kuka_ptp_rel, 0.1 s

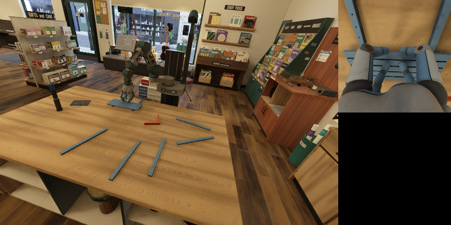R joints 64 -39 27 121 3 30 -74, 434 -309 45, 0 -5 -100, 68 73 -4, 45, tips 0 -32 158, 32 0 157, 0 32 157, -32 0 157. Torso joints 562. Base. Camera 1578 340 695, -84 -16 -51, -24 96 10

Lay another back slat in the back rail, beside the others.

PTP_REL {A1 -0.08, A2 -0.02, A3 -0.33, A4 -0.01, A5 0.02, A6 0.34, A7 0.07}
